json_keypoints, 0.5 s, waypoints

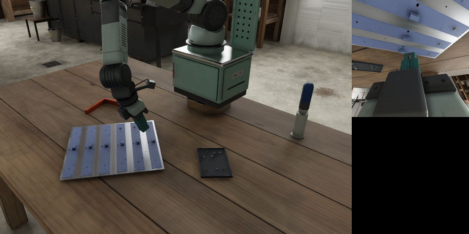R 395 29 65, -38 5 -93, -11 -99 0, 6. Camera 975 748 609, -63 -61 -48, -70 72 0
{"arm": {"points": [439.9, 23.1, 176.1, 396.2, 41.7, 65.2, 393.2, 15.8, 65.0]}}

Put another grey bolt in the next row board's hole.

{"arm": {"points": [438.1, -85.5, 178.9, 428.5, -73.8, 59.4, 426.2, -93.7, 59.3]}}
